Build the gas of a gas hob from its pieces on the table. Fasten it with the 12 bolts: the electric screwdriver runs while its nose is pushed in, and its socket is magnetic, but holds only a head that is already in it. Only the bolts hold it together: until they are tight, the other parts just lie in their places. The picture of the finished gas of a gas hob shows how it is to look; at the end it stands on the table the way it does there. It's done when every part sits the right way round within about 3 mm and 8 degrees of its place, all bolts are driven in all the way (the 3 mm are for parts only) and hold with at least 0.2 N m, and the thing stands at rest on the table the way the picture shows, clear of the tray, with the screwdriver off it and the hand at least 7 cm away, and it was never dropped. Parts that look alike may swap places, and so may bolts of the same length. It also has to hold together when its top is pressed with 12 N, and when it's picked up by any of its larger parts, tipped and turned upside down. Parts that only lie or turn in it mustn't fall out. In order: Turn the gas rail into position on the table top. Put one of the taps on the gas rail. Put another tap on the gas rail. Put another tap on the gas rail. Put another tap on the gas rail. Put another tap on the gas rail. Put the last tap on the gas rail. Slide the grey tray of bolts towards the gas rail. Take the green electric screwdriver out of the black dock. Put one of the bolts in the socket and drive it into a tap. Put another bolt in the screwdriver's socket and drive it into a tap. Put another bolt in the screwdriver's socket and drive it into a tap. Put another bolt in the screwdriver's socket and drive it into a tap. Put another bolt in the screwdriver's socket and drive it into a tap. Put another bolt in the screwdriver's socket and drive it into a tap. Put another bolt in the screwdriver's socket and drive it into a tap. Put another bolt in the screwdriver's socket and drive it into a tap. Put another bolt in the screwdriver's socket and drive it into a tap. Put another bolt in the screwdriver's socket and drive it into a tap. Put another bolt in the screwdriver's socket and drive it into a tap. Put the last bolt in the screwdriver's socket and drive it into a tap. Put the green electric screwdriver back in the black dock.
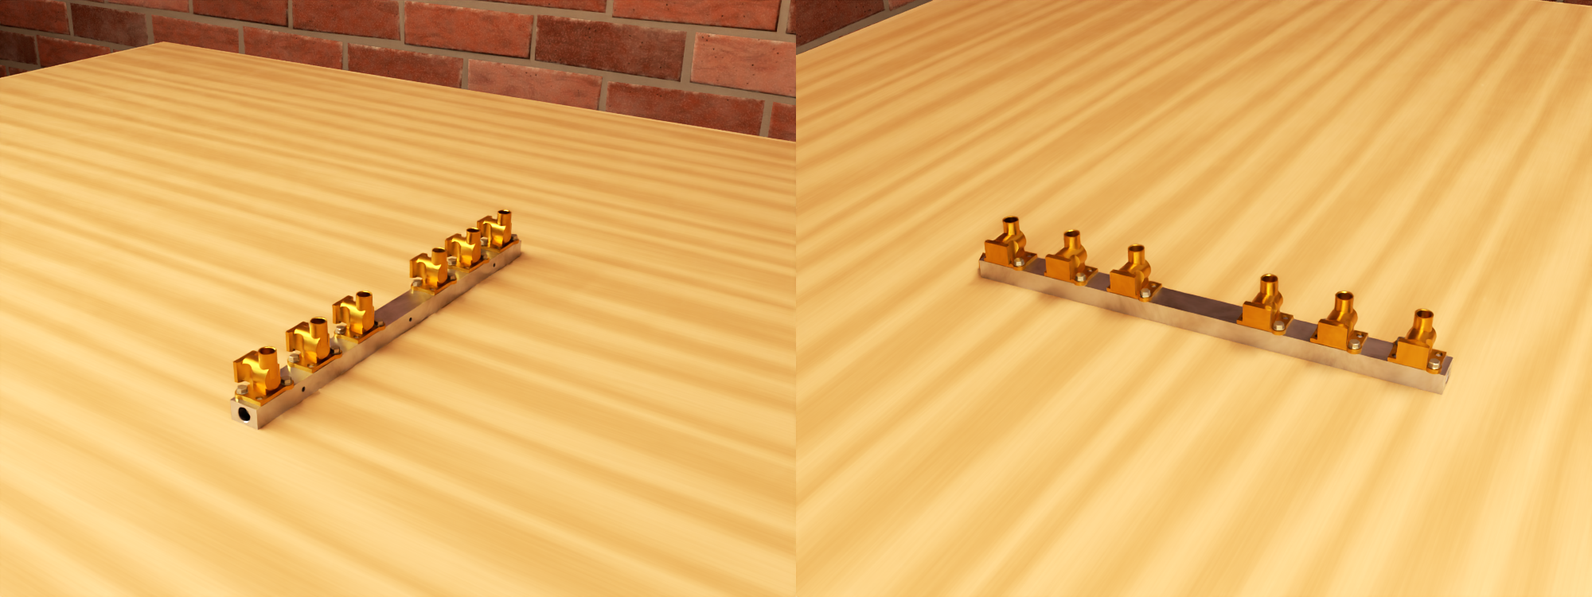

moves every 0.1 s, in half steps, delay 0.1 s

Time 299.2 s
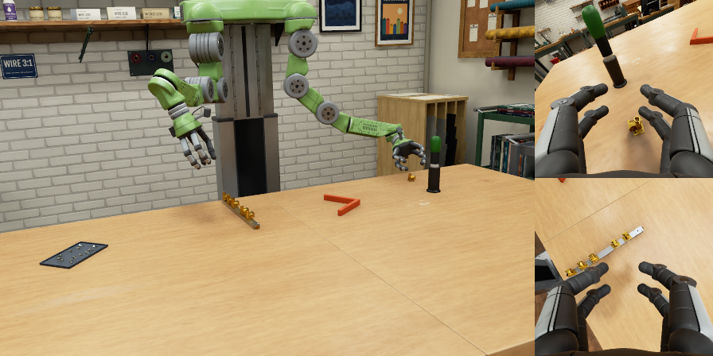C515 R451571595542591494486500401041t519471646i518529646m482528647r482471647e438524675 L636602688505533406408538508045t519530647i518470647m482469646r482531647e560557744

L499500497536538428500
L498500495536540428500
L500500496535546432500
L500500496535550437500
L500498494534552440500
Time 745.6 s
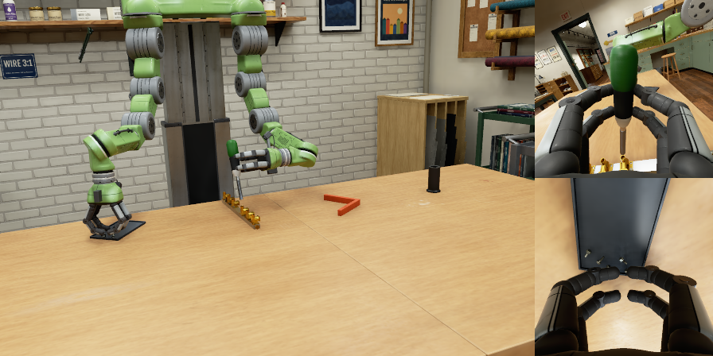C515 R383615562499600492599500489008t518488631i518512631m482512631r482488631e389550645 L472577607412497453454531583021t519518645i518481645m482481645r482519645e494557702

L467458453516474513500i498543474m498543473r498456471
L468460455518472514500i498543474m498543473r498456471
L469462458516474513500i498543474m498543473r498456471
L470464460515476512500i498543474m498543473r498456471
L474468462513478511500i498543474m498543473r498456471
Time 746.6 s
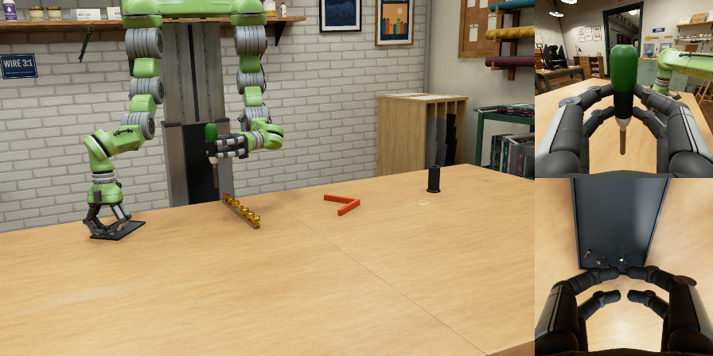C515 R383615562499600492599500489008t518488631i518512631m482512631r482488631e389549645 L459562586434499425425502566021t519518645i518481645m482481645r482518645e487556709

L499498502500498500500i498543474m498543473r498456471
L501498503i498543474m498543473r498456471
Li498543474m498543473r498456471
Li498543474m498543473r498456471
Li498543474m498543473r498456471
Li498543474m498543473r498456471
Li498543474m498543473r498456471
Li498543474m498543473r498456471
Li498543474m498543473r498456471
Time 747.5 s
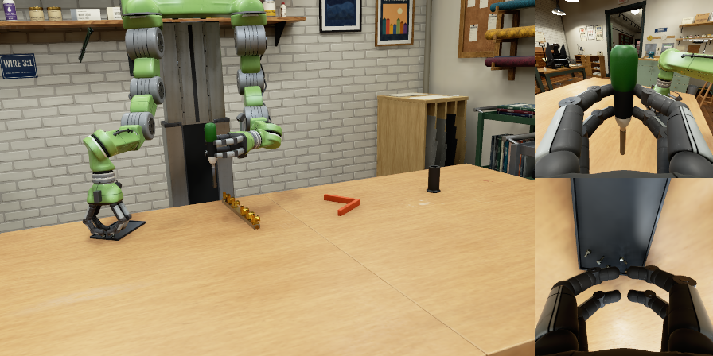C515 R383615562499600492599500489008t518488631i518512631m482512631r482488631e389550645 L458562586435499424424501565021t519518645i518481645m482481645r482519645e486555710

Li498543474m498543473r498456471
Li498543474m498543473r498456471
Li498543474m498543473r498456471
Li498543474m498543473r498456471
Li498543474m498543473r498456471
Li498543474m498543473r498456471
Li498543474m498543473r498456471
Li498543474m498543473r498456471
Li498543474m498543473r498456471
Li498543474m498543473r498456471
Li498543474m498543473r498456471
Li498543474m498543473r498456471
Li498543474m498543473r498456471
Li498543474m498543473r498456471
R502504505 Li498543474m498543473r498456471
R503512508497500501500 Li498543474m498543473r498456471
R503518510 Li498543474m498543473r498456471
R500516506 Li498543474m498543473r498456471
R499516504498500499500 Li498543474m498543473r498456471
R499516502 Li498543474m498543473r498456471
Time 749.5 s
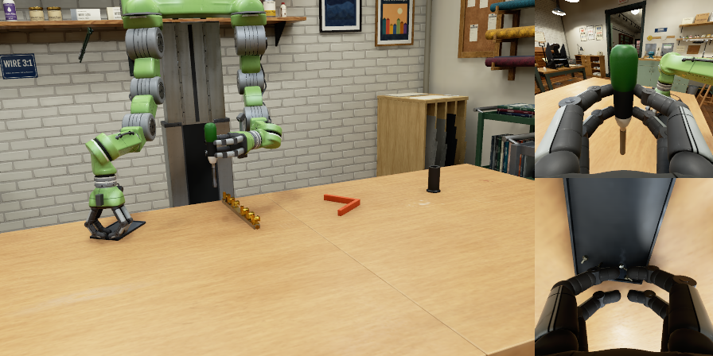C515 R383619563498600491599501489008t518488631i518512631m482512631r482488631e390551646 L458562586435499424424501565021t519518645i518481645m482481645r482519645e486555710

R501514503 Li498543474m498543473r498456471
Rt500501501i500500501m500499500r500502500 Li498543474m498543473r498456471
R502510505t500504501i500496501m500495500r500505500 Li498543474m498543473r498456471
Li498543474m498543473r498456470
Rt500503501m500495500r500505500 Li498543474m498543473r498456470
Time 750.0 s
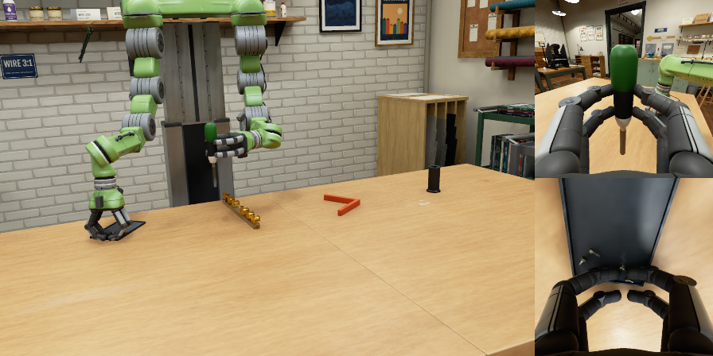C515 R383620563499599490599500489004t518490629i518510630m482511631r482489631e389551646 L459561586435499424424501565021t519518645i518481645m482481645r482519645e486555709

Rt500503501i500496501m500495500r500505500 Li498543474m498543473r498456471
Rt500503501 Li498543474m498543473r498456471
Ri500496501r500503499 Li498543474m498543473r498456471
R496506505t500499500i500499500m500497498r500503498 Li498543474m498543473r498456471
R496500505t500501499i500496498m500494496r500506496 Li498543474m498543473r498456471
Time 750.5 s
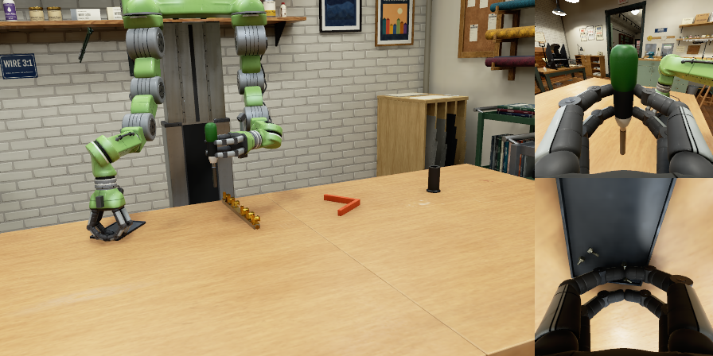C515 R384620563499599490599500489000t518495630i518508630m482506632r482494632e389551646 L459561586435499424424501565021t519518645i518481645m482481645r482518645e486555709

R496492505t500503497i500493496m500491494r500509494 Li498543474m498543473r498456471
R497482501i500492496m500491494r500510494 Li498543474m498543473r498456471
R499474502t500504497 Li498543474m498543473r498456471
R503474503m500491495 Li498543474m498543473r498456471
R503482503 Li498543474m498543473r498456471
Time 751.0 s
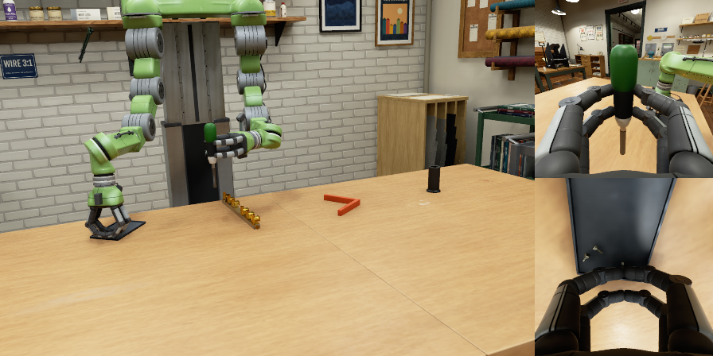C515 R383616563499599490599500489000t518494630i518507630m482506631r482494631e389550647 L458562586435499424424501565021t519518645i518481645m482481645r482518645e486555710

Li498543474m498543473r498456471
Li498543474m498543473r498456471
Li498543474m498543473r498456471
Li498543474m498543473r498456471
Li498543474m498543473r498456471
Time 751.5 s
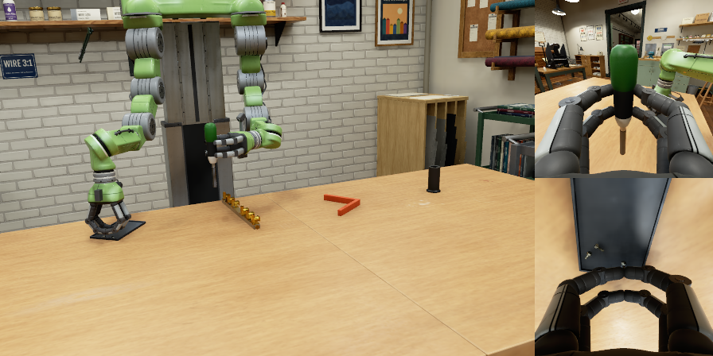C515 R383615563499599490599500489000t518494630i518507630m482506631r482494631e389550646 L458562586435499424424501565021t519518645i518481645m482481645r482518645e486555710

Li498543474m498543473r498456471
Li498543474m498543473r498456471
Li498543474m498543473r498456471
R501502503 Li498543474m498543473r498456471
R500514504 Li498543474m498543473r498456471
R500524504 Li498543474m498543473r498456471
R500524504 Li498543474m498543473r498456471
R499516502 Li498543474m498543473r498456471
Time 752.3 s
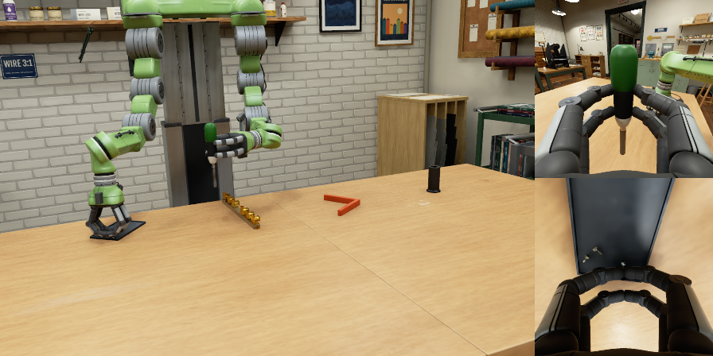C515 R383618563499600490599500489000t518494630i518507630m482506631r482494631e389551647 L458562586435499424424501565021t519518645i518481645m482481645r482518645e486555710

Li498543474m498543473r498456471
R500504504t500503498i500495497m500494496r500506496 Li498543474m498543473r498456471
Rt500501499i500499499m500498499r500502499 Li498543474m498543473r498456471
Rt500499500i500501500m500501500r500499500 Li498543474m498543473r498456471
Rt500498500i500502500m500501500r500499500 Li498543474m498543473r498456471
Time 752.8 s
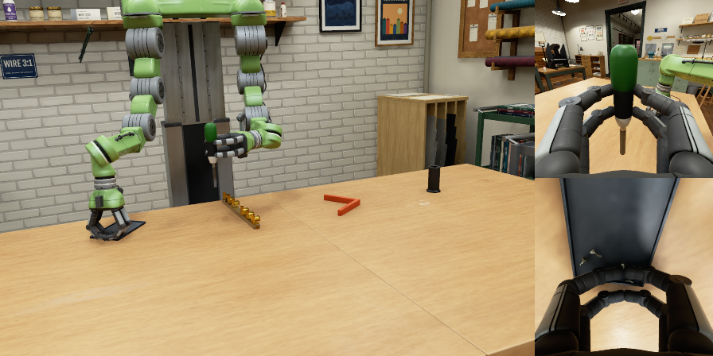C515 R383620563499599490599500489000t518494630i518507630m482506631r482494631e389551646 L458561586435499424424501565021t519518645i518481645m482481645r482518645e486555709

Rt500497501i500503501m500502500r500498500 Li498543474m498543473r498456471
Rt500497501i500504501m500502500r500498500 Li498543474m498543473r498456471
Rt500495500i500506501m500503499r500497499 Li498543474m498543473r498456471
Rt500495501i500506502m500503500r500497500 Li498543474m498543473r498456471
Rt500495501i500506501m500502500r500498500 Li498543474m498543473r498456470
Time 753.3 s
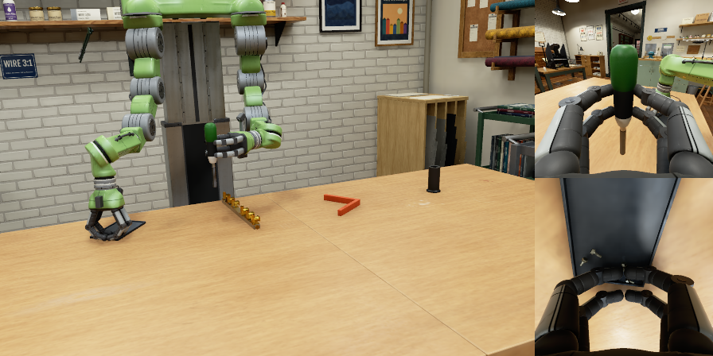C515 R383620563499599490599500489002t518491629i518509629m482509631r482491631e389551646 L458561586435499424424501565021t519518645i518481645m482481645r482518645e486555709

Li498543474m498543473r498456470
Ri500505502 Li498543474m498544473r498456471
Li498543474m498544473r498456471
Li498543474m498543473r498456471
R501502503t500499502 Li498543474m498543473r498456471
Li498543474m498543473r498456470
Li498543474m498544473r498456470
Ri500502503 Li498543474m498544473r498456471
Rt500499502 Li498543474m498544473r498456471
R501492498 Li498543474m498543473r498456471
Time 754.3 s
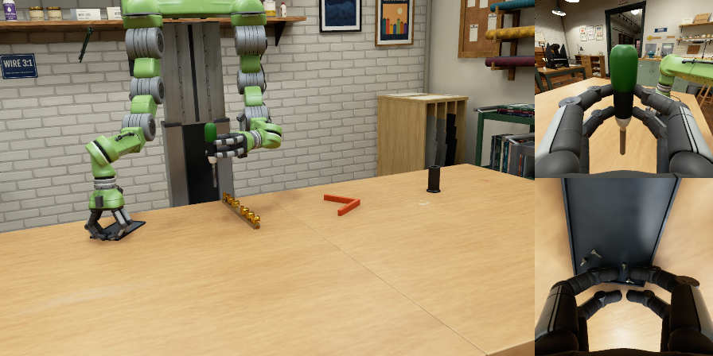C515 R383620563499599490599500489009t518488630i518513630m482511631r482489631e389551646 L458561586435499424424501565021t519518645i518481645m482481645r482518645e486555709

R501478492t500500501 Li498543474m498543473r498456470
R501468487t500501500i500501501 Li498543474m498543473r498456470
R500466489i500498499m500502500r500498500 Li498543474m498544473r498456471
R500476496 Li498543474m498544473r498456471
R500488500i500497499m500501500 Li498543474m498544473r498456471
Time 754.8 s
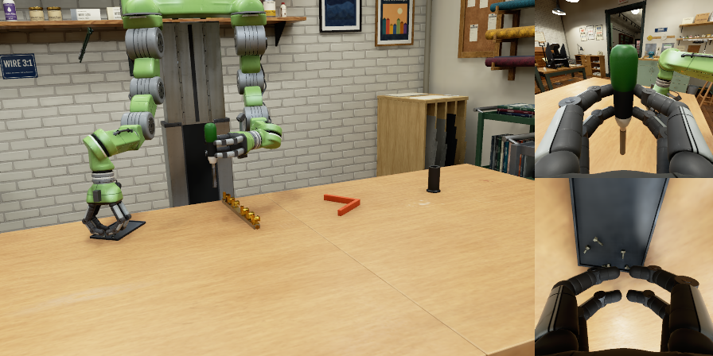C515 R383614561499599490599500489009t518488631i518514632m482512631r482488631e389549644 L458562586435499424424501565021t519518645i518481645m482481645r482518645e486555710

Ri500498499 Li498543474m498543473r498456470
Ri500499499 Li498543474m498543473r498456470
Li498543474m498544473r498456471
Li498543474m498544473r498456471
Li498543474m498544473r498456471
Li498543474m498544472r498456470
Li498543474m498544472r498456470
Li498543474m498543473r498456471
Li498543474m498543473r498456471
Li498543474m498544473r498456471
Li498543474m498544473r498456470
Li498543474m498544472r498456470
Li498543474m498544472r498456470
Li498543474m498544473r498456471
Li498543474m498543473r498456471
Li498543474m498544472r498456470
Li498543474m498544472r498456470
Li498543474m498544472r498456470
Li498543474m498543473r498456471
Li498543474m498543473r498456471
Li498543474m498544472r498456470
Li498543474m498544472r498456470
R500502506502504501500 Li498543474m498544472r498456470
R500512515504508500500 Li498543474m498543473r498456471
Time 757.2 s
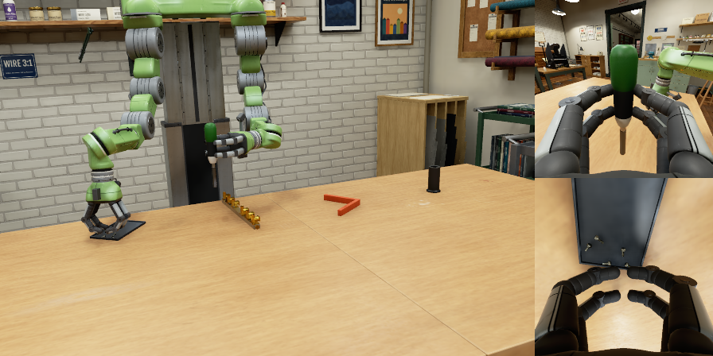C515 R383614561499599490599500489008t518488631i518512630m482512631r482488631e389549644 L458562586435499424424501565021t519518645i518481645m482481645r482518645e486555710

R500520522504510500500 Li498543474m498543473r498456471
R498524521504508500500 Li498543474m498544472r498456470
R499524514504506500500 Li498543474m498544472r498456470
R502522507 Li498543474m498544472r498456470
R504516501 Li498543474m498544472r498456470
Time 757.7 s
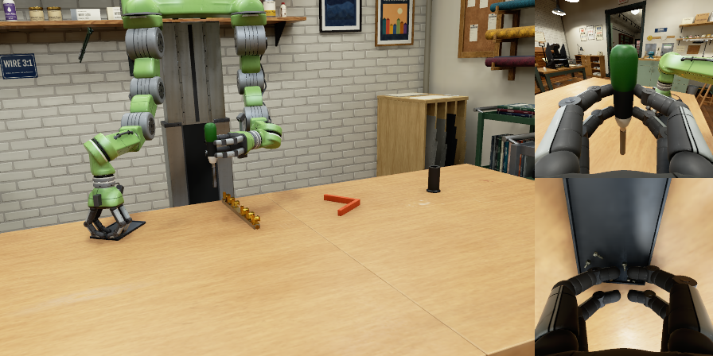C515 R382619565498600494598501482008t518488631i518512630m482512631r482488631e389550645 L458562586435499424424501565021t519518645i518481645m482481645r482518645e486555710

R503510503 Li498543474m498544472r498456470
Rt500500501i500500501m500498500r500502500 Li498543474m498544472r498456470
Rt500503501i500497501m500495500r500506500 Li498543474m498544472r498456470
Rm500495500 Li498543474m498544472r498456470
Rt500503501i500497501m500495500r500506499 Li498543474m498544472r498456470
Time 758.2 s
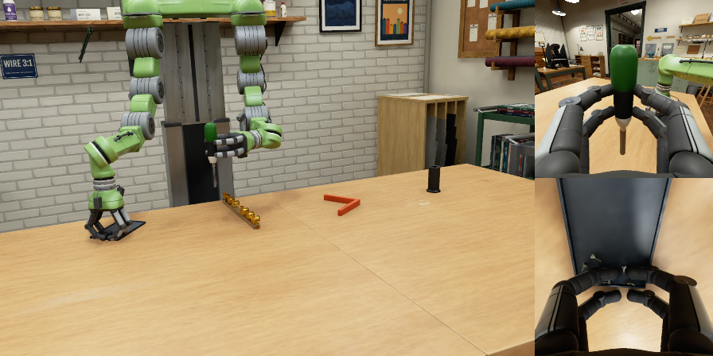C515 R383620564499600494598500482003t518491630i518510630m482509631r482491631e389550644 L458561586435499424424501565021t519518645i518481645m482481645r482518645e486555709

Rt500503501i500496501m500496500 Li498543474m498544472r498456470
Rt500503501 Li498543474m498544472r498456470
Rt500503501i500496501r500503500 Li498543474m498544472r498456470
R499504504t500499500i500500501r500501499 Li498543474m498544472r498456470
R499500504t500500499i500497498m500495497r500504497 Li498543474m498544472r498456470
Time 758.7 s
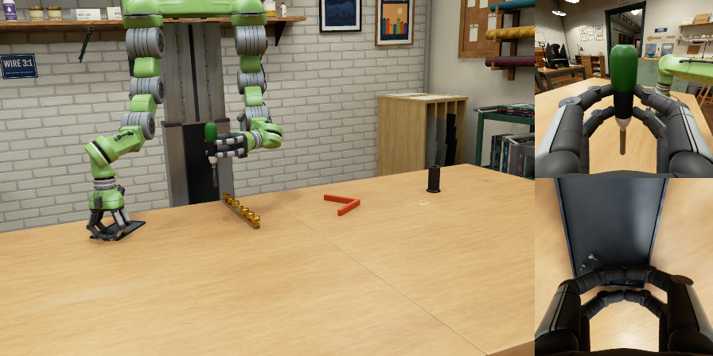C515 R383620564499600494598500482000t518495630i518508630m482506632r482493631e389550644 L459561586435499424424501565021t519518645i518481645m482481645r482518645e486555709

R499490504t500502498i500495497m500493496r500506496 Li498543474m498544472r498456470
R500478504 Li498543474m498544472r498456470
R503472503m500493496r500507496 Li498543474m498544472r498456470
R503474503t500504498i500494497r500508496 Li498543474m498544472r498456470
Rm500492495r500509495 Li498543474m498544472r498456470
